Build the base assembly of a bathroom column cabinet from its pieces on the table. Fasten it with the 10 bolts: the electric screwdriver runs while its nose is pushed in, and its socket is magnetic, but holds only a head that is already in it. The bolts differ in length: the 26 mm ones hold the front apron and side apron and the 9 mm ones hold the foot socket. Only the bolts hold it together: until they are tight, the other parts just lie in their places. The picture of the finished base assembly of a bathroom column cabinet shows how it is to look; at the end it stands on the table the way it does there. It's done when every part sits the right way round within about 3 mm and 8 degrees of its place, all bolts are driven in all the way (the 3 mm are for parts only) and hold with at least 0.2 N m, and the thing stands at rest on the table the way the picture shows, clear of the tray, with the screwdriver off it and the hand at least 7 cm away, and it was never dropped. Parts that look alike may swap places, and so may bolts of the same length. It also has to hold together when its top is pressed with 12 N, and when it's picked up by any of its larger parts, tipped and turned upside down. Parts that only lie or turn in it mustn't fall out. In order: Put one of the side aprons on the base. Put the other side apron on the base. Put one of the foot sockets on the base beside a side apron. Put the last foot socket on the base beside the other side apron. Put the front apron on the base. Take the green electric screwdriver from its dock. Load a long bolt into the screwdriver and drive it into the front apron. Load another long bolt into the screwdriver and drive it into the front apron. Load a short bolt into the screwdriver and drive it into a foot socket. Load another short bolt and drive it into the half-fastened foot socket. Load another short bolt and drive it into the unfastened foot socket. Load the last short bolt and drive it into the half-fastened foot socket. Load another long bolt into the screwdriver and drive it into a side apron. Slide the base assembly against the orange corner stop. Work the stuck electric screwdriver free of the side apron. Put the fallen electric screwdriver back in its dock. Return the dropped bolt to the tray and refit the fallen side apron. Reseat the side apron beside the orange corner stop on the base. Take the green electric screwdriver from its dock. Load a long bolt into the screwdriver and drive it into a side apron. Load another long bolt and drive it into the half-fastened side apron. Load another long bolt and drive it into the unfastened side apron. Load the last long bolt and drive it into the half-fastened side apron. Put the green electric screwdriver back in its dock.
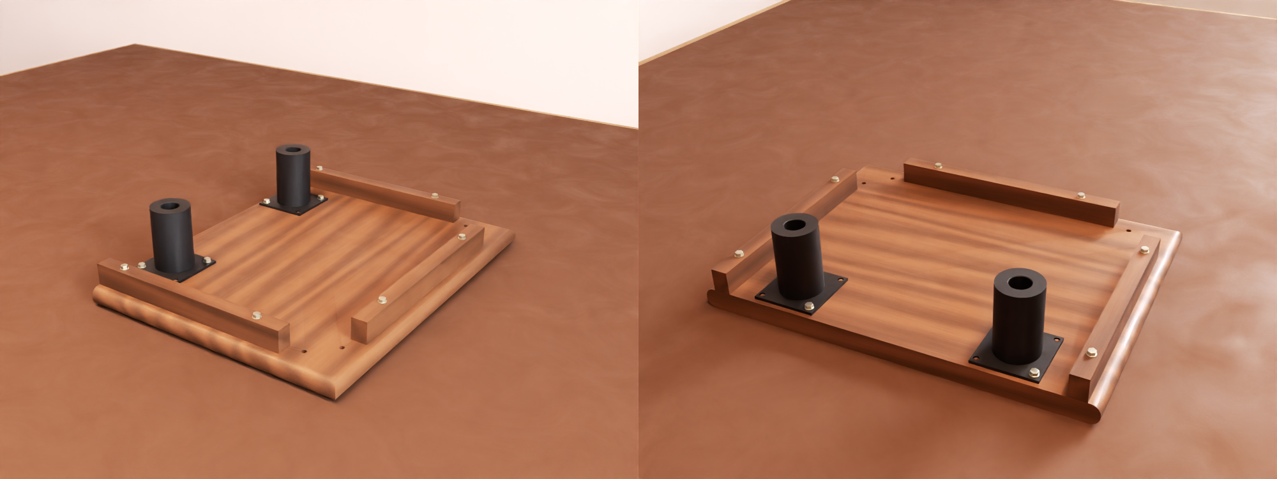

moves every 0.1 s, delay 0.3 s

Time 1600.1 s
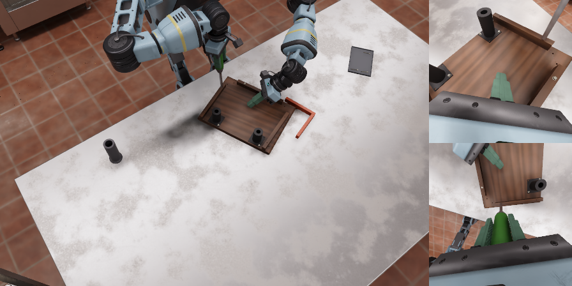C561 R508756474509600499459503409047e433710443 L537794454431569479495524597000e587738538

hold
R501500499
R502498498
R502495498
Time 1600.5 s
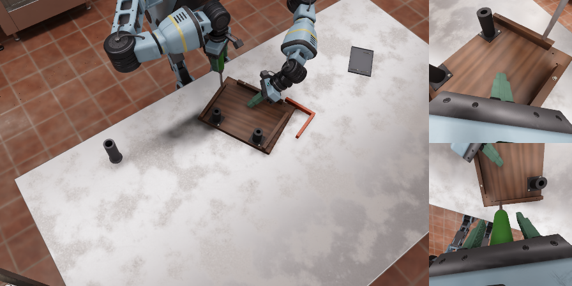C561 R508756474508600500459503409066e434710443 L537794454431569479495524597000e587738539

R501493498
R501493497e499493500
R501495497
R501497498
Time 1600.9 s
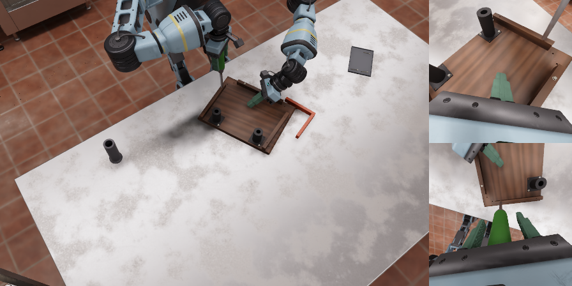C561 R509754474508600500459503409066e434709443 L537794454431569479495524597000e587738539

hold
hold
hold
hold
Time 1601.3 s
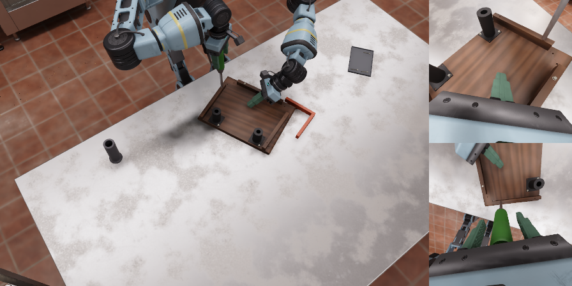C561 R509751473508600500459503409066e434707443 L537794454431569479495525597000e587738538

hold
hold
hold
hold
